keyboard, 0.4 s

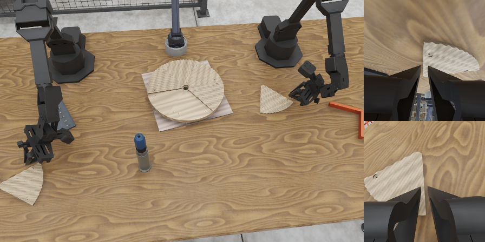R -501 942 441, -53 76 -37, -57 1 82, 10. L 458 939 747, -48 77 41, -65 0 -76, 10. Camera 1744, 2 84 55, 100 -2 0

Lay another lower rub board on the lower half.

R> d1 f17 w1
